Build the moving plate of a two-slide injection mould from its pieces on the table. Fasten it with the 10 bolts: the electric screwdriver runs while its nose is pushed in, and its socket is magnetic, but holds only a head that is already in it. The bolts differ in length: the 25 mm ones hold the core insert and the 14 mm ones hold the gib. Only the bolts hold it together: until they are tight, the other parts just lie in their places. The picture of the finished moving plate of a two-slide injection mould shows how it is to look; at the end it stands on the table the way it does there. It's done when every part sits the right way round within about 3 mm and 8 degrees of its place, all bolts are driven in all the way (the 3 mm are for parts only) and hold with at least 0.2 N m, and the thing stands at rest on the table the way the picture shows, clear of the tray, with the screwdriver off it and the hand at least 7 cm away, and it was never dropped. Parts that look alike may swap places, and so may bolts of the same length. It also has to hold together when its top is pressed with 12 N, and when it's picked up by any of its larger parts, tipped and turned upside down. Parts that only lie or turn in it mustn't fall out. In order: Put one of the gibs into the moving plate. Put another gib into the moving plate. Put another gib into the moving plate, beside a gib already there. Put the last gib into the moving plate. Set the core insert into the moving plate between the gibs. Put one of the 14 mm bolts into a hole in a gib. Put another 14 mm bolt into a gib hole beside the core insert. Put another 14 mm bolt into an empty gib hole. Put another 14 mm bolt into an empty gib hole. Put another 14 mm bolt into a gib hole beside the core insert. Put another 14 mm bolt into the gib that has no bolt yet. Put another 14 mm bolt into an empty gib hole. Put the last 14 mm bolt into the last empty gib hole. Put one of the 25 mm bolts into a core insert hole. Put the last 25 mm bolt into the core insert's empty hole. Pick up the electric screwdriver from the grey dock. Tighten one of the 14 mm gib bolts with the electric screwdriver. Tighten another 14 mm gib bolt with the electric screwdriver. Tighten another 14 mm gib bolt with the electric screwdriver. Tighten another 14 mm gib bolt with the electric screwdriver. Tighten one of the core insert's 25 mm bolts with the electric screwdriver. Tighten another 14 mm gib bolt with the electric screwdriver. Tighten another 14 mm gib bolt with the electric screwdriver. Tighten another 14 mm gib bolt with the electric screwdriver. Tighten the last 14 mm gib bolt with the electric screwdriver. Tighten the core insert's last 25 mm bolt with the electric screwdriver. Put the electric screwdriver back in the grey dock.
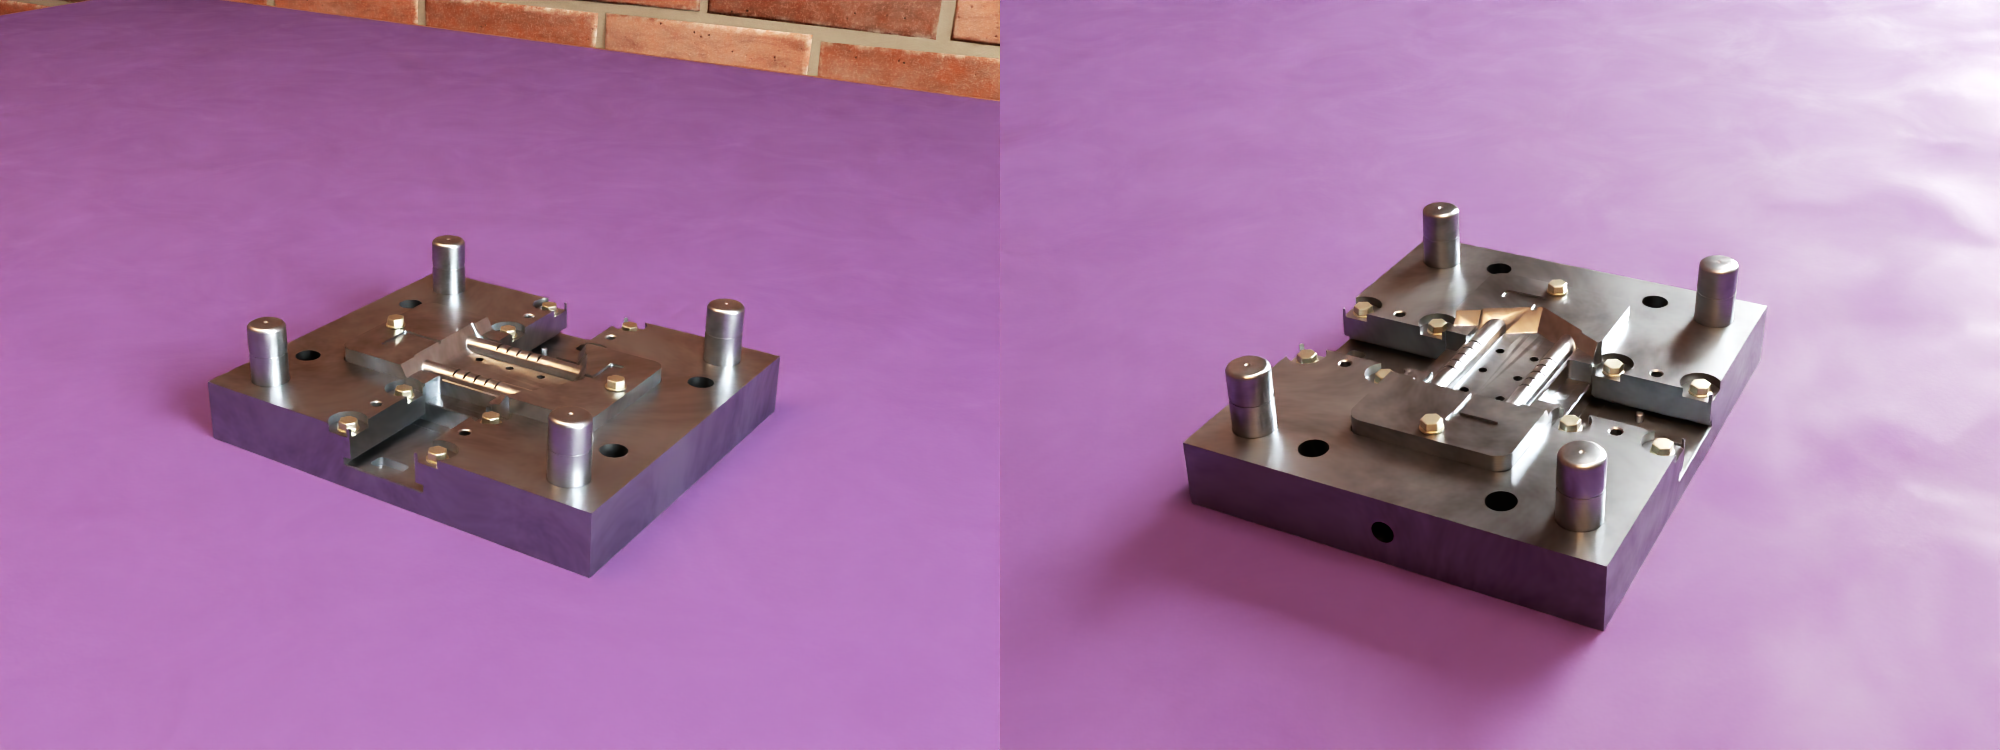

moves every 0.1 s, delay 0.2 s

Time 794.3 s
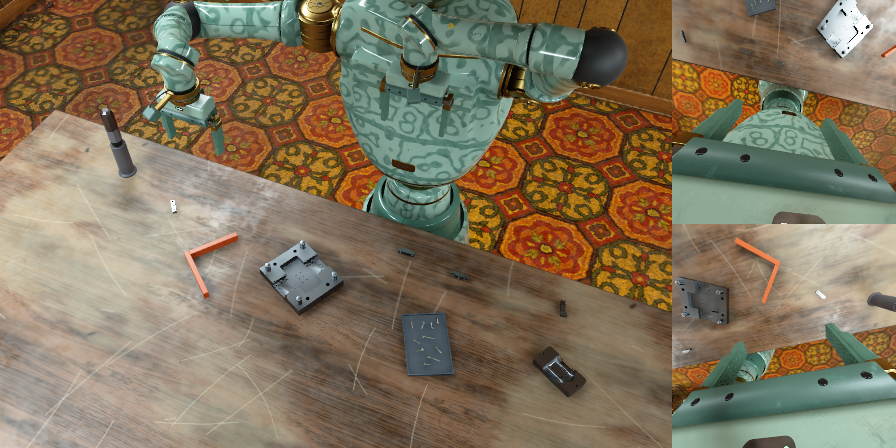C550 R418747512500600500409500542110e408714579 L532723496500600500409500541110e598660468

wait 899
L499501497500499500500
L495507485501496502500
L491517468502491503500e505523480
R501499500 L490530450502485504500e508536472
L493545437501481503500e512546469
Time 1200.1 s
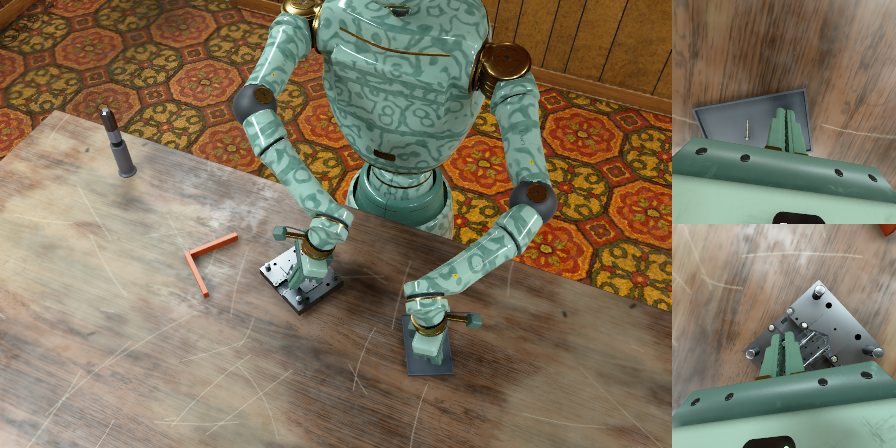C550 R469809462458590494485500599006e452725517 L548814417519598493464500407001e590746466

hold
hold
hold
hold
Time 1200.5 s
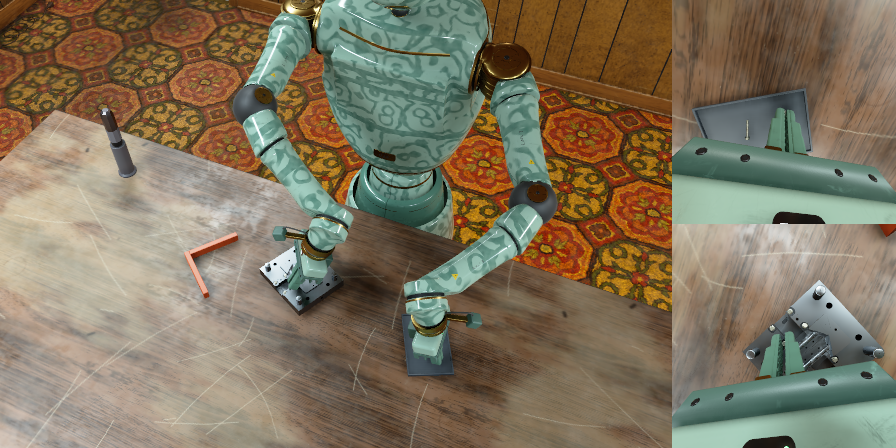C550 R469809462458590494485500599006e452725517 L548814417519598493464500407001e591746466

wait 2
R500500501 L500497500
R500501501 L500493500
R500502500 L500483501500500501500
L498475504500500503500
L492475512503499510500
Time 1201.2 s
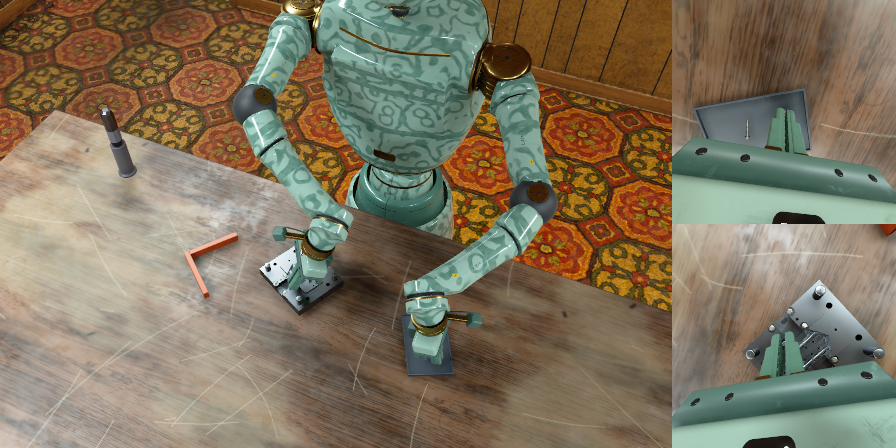C550 R469809462458590494485500599006e452726517 L548813417519598492464500407001e591745466

R500500501500500500515 L485479523505498520500
R500500501500500500505 L477488535508497531500
L470494544511496540500
L467496549514496545500
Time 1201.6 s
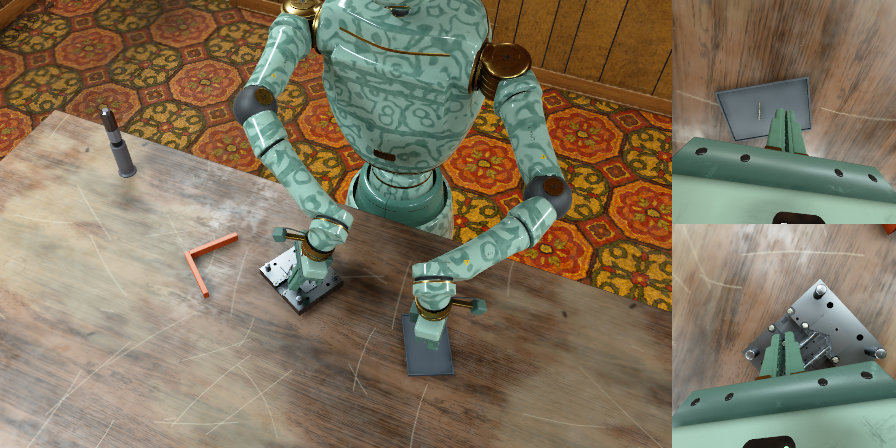C550 R469809462458591494485500599019e452726517 L543803424499600496466496406001e604743468

L467495549514497546500
R501497500 L468493549515497546500
R501493500 L470492548515497545500e528539534
R501484500500499499500 L472491543514498541500
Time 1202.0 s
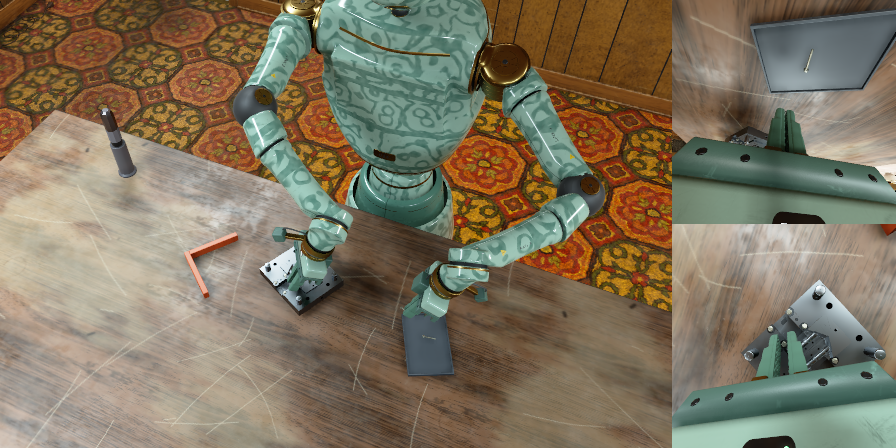C550 R468810462458590494485500599011e452726517 L531803441447584510473494404001e618751476

R502477500501496499504 L473492537512498534500
R505475500504489497500 L473494526508498523500
R510480501507482495500 L476498516504499512500
R512488501509475494500 L481499508501500505500
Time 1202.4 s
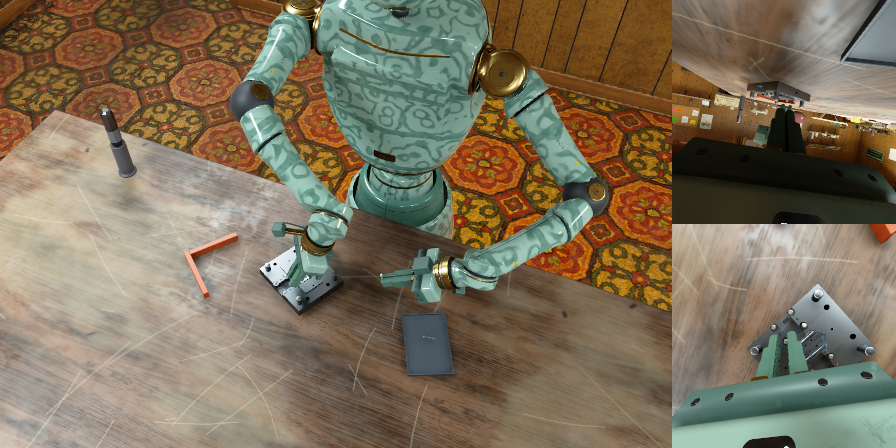C550 R469804462459591493483500598015e451722517 L517800459410540520478499402001e626766488

R515494501510470493500 L487500505
R516496501510468492500
R517496501509467492500
R516495501507466492500 L500499500
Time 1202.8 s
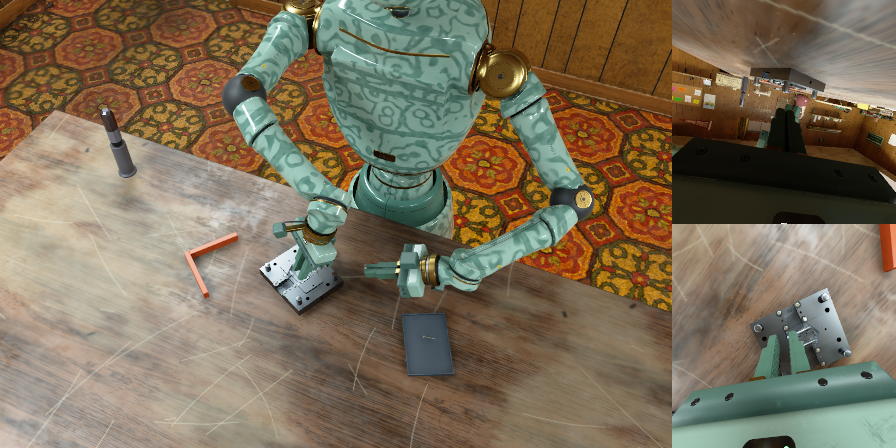C550 R474798463469595492450491586015e447721518 L509799464406529520479500402001e621772490

R516496502506466492500
R516495501505467493500
R517496501503466493500
R518495501502466492500
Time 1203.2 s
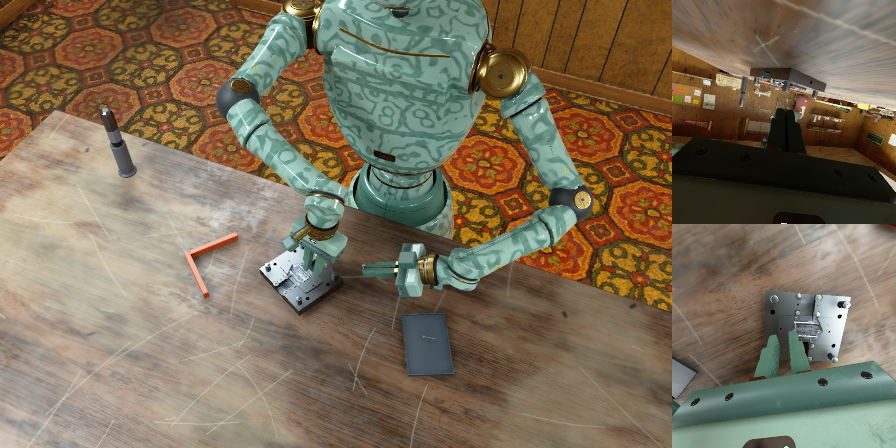C550 R480796463485598491414491551015e443724520 L509799464406529520479500402001e621772490

R517495502501466492500
R517494501499466493500
R517494501498466493500
R517495502497466493500e496509503
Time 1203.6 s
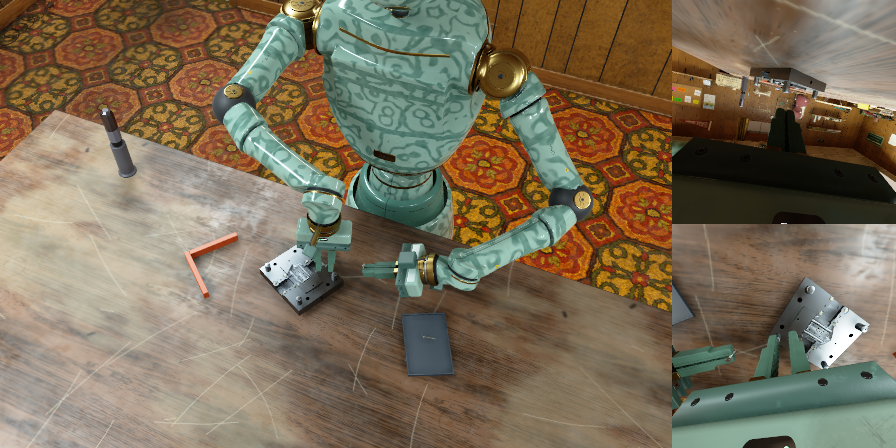C550 R488794463502600491400502497015e440730521 L509799464406529520479500402001e621772490

R516495502496466492500
R516495501494466492500
R517494501493466493500
R517494501492467493500
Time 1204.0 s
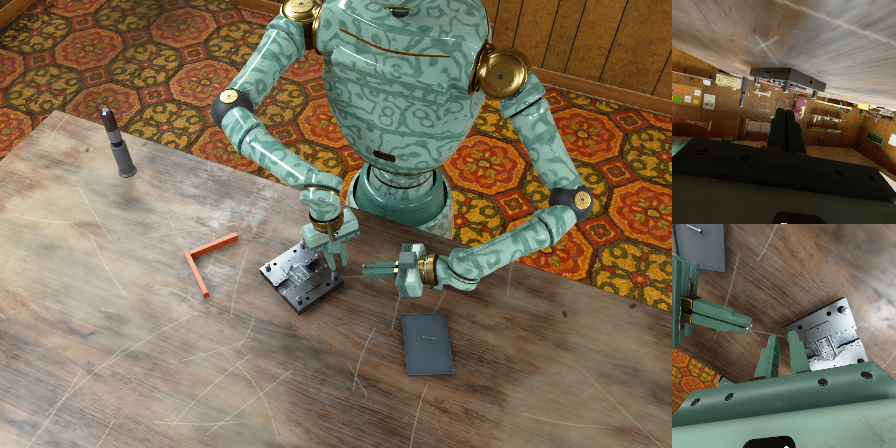C550 R494792464515598491411509455015e439733522 L509799464406529520479500402001e621772490

R517494501490467493500
R516495501489469493500
R515495502489471493500
R512496501491477494500
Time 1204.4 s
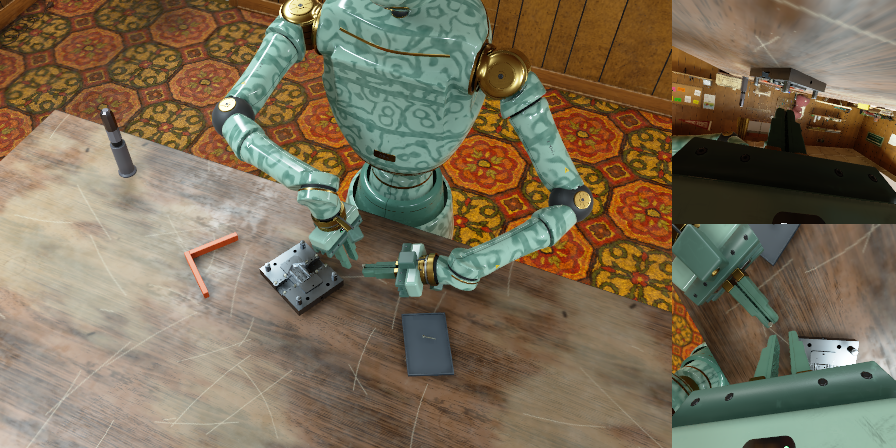C550 R501790463530595491444509417015e438740524 L509799464406529520479500402001e621772490

R508497501494485496500
R504498501497493499500
R502499501499498500500
hold
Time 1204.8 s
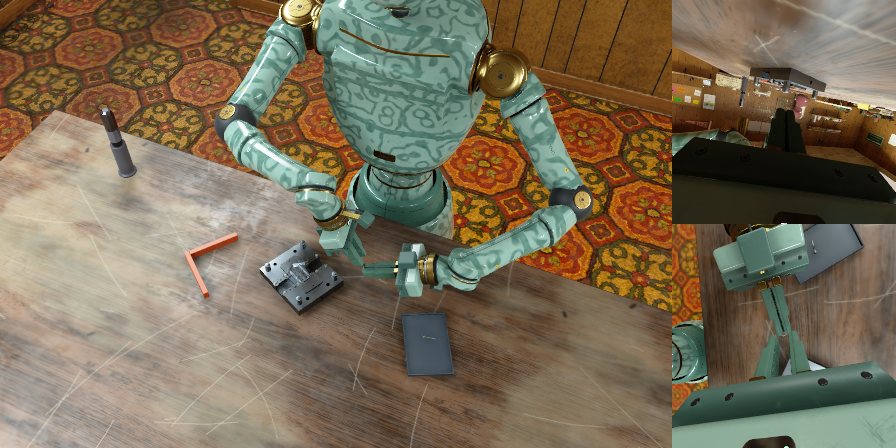C550 R506788463541591491476501403015e439745525 L509799464406529520479500402001e621772490

hold
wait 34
R500500500
R501502500
R503505500
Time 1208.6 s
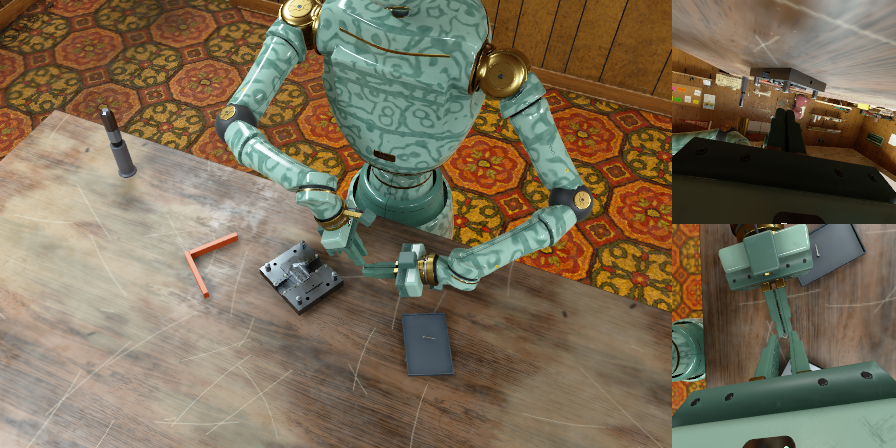C550 R506788463541591491477500403015e439745524 L509799464406529520479500402001e621772490

R504508500
R505509500
R504508499
R503506499
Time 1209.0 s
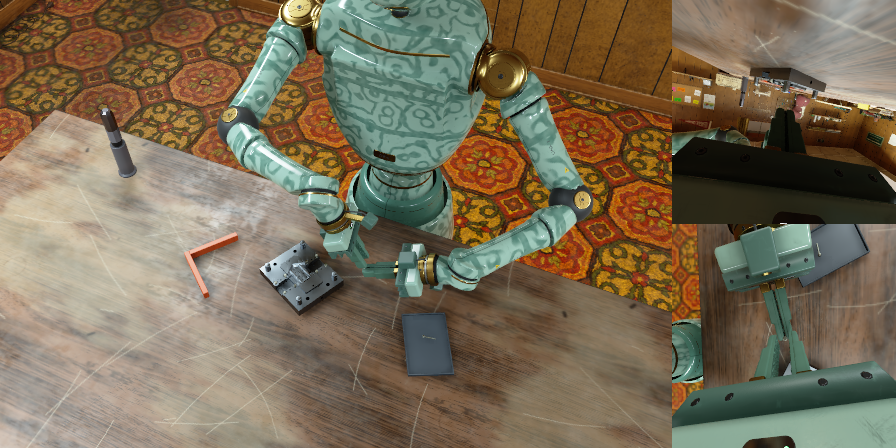C550 R508791463541591491477500403015e440746524 L509799464406529520479500402001e621772490

R502504500
R501502501
hold
hold
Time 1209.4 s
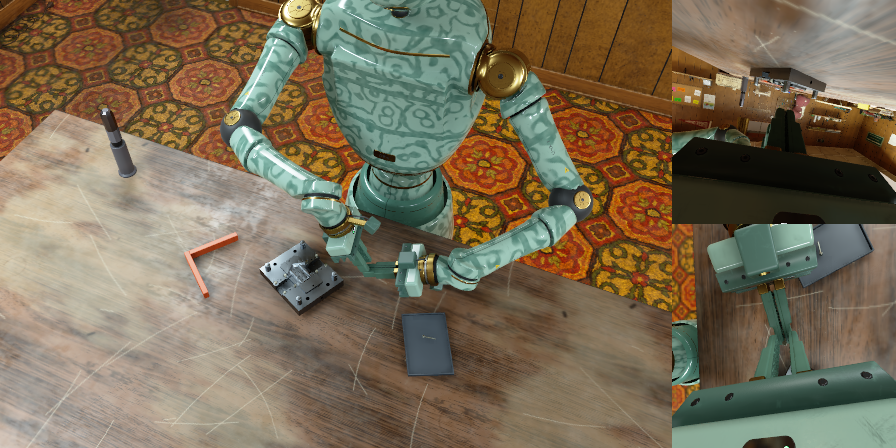C550 R509793462541591491477500403015e441748524 L509799464406529520479500402001e621772490

R500500500500500500485
hold
hold
hold
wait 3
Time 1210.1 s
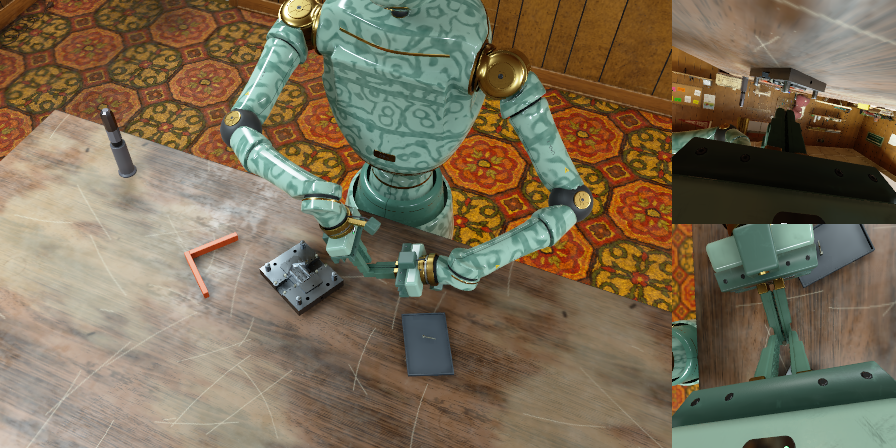C550 R509794462541591491477500403013e441748524 L509799464406529520479500402001e621772490

hold
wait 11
L500500501500500500515
L500500501500500500507
hold
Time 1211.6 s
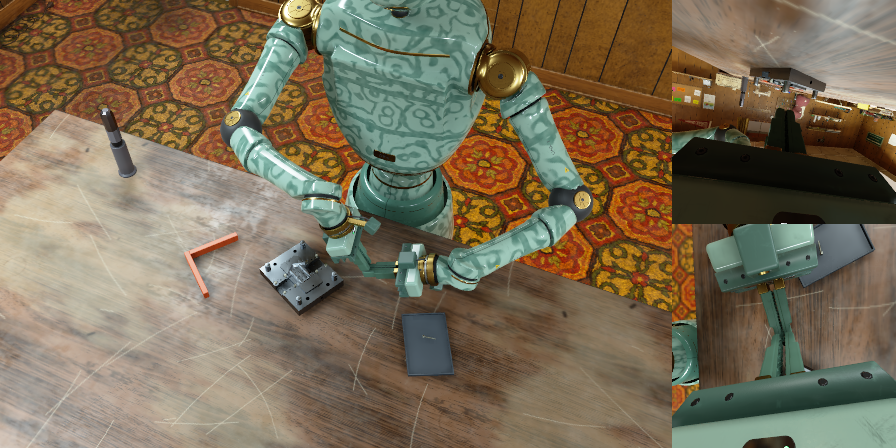C550 R509794462541591491477500403006e441748524 L509799464406529520479500402001e621772490

hold
R500499501 L501499500
R500498501 L504498499
R500497501 L509497498500500499500
R498496501500501500500 L516496496499500497500
